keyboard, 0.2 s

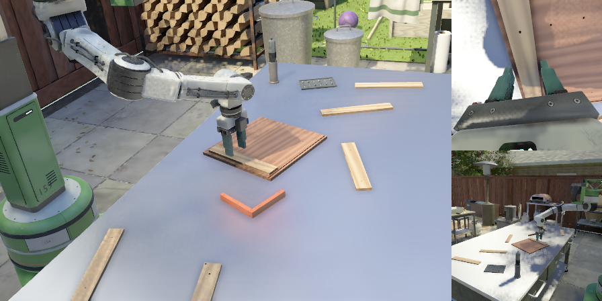R -47 749 1313, 0 100 1, 68 -1 73, 50. Base. Camera 1559, -5 50 87, 99 10 0

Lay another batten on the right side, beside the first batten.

> a18 r16 s21 e3 z12
